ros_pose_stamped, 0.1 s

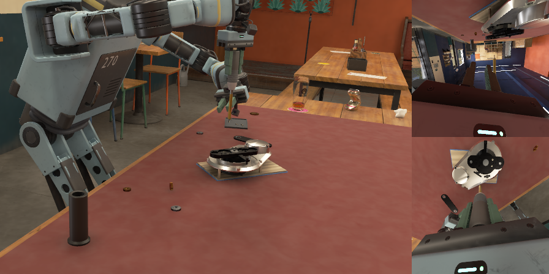R 542 -66 305, -1 1 -100, -51 -86 0, 31. L 495 37 158, 0 -97 -26, 96 -8 28, 22. Base. Camera 906 -1508 532, -28 92 -29, 95 31 6
right_pose: {position: {x: 0.5422, y: -0.0656, z: 0.3054}, orientation: {x: -0.964, y: 0.265, z: 0.005, w: 0.004}}
right_gripper: {position: 0.0312}
left_pose: {position: {x: 0.4949, y: 0.0374, z: 0.1577}, orientation: {x: 0.637, y: 0.471, z: -0.365, w: 0.489}}
left_gripper: {position: 0.0219}
base: {forward: 0.0000, left: 0.0000, turn_left: 0.000}

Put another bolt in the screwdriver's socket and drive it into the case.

right_pose: {position: {x: 0.5758, y: -0.0923, z: 0.2843}, orientation: {x: -0.964, y: 0.265, z: 0.003, w: 0.004}}
right_gripper: {position: 0.0003}
left_pose: {position: {x: 0.4895, y: 0.0647, z: 0.1545}, orientation: {x: 0.717, y: 0.391, z: -0.279, w: 0.505}}
base: {forward: 0.0000, left: -0.0001, turn_left: 0.000}
